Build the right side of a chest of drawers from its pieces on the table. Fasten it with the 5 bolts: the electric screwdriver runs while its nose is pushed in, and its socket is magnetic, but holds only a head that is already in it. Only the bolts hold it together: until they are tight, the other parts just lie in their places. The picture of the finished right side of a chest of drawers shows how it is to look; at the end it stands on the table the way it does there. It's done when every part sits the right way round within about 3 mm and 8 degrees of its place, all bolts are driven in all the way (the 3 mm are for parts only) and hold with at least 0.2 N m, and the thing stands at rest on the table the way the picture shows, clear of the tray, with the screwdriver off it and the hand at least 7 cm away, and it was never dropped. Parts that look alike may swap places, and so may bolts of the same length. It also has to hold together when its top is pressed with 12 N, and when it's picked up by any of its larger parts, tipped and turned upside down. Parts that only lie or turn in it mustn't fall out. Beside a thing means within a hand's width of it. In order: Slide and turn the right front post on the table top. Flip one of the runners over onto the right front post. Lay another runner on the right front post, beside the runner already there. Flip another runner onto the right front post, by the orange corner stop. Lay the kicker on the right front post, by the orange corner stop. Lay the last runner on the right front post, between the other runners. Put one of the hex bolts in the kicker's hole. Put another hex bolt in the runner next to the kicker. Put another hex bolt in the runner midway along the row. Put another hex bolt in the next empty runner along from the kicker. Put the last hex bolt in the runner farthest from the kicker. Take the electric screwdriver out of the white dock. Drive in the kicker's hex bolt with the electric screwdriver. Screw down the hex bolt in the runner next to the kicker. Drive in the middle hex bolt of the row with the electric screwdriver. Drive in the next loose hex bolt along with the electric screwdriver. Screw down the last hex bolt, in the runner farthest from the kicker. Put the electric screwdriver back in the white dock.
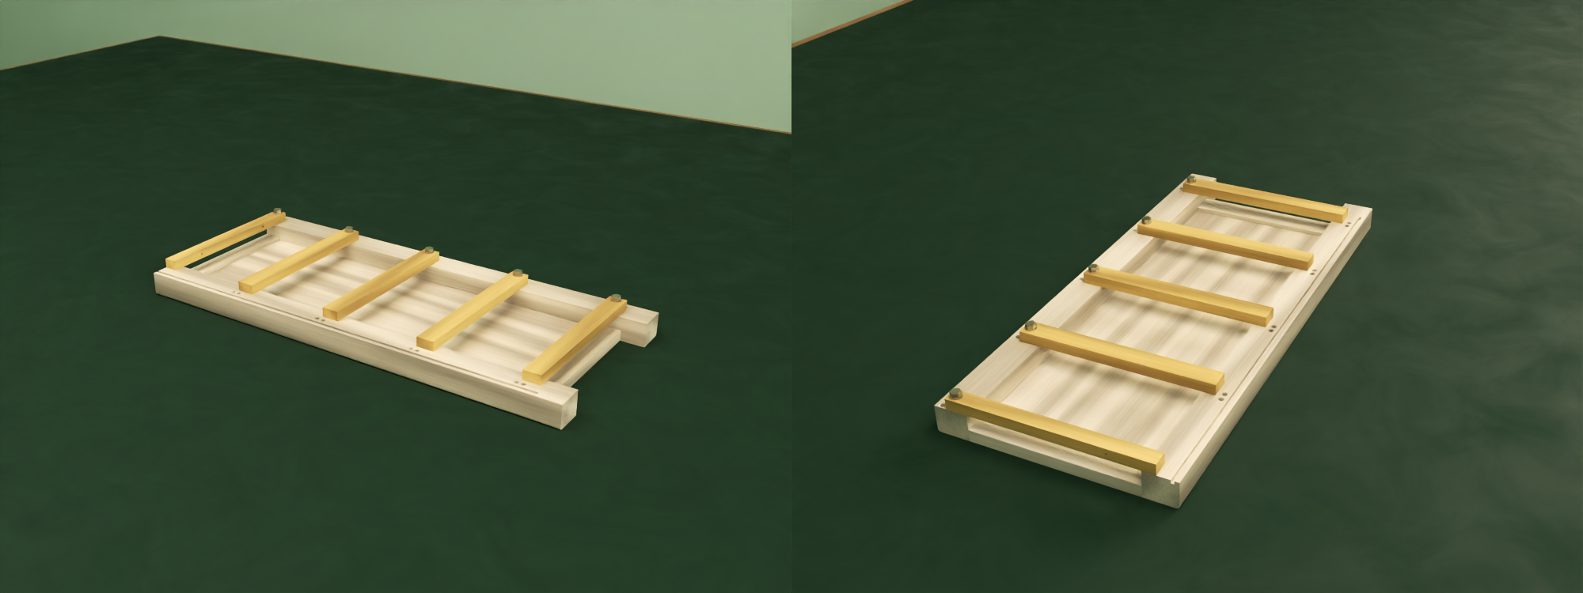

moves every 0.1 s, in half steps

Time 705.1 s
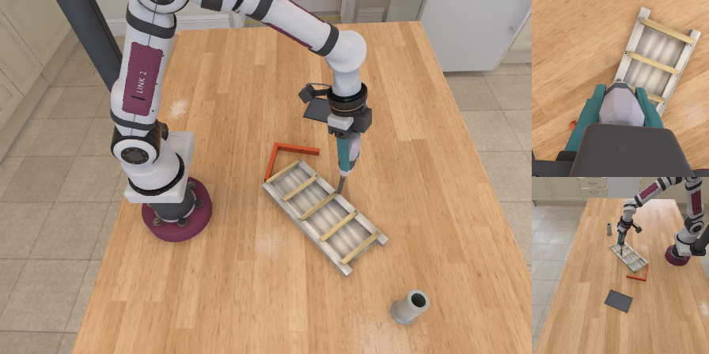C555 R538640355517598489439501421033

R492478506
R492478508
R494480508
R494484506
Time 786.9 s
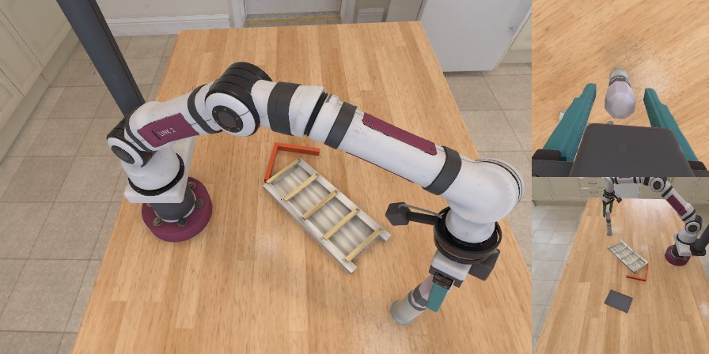C555 R563633286517598487437501423056

R502422500
R500440500
R498458500
R500476498
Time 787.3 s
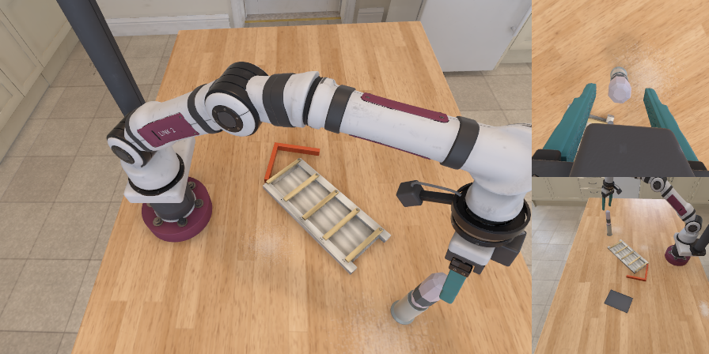C555 R563622286517598487437501423056

R500492500
hold
R500500500
hold
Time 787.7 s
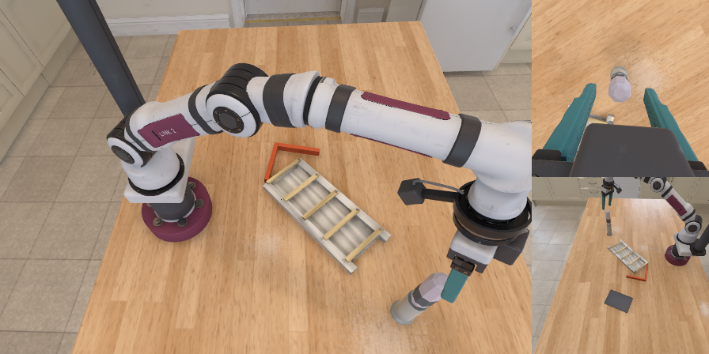C555 R563621286517598487437501423056

hold
hold
hold
hold
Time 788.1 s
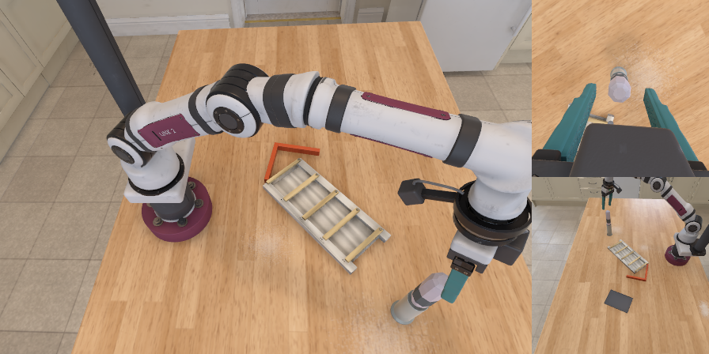C555 R563621286517598487437501423056

done
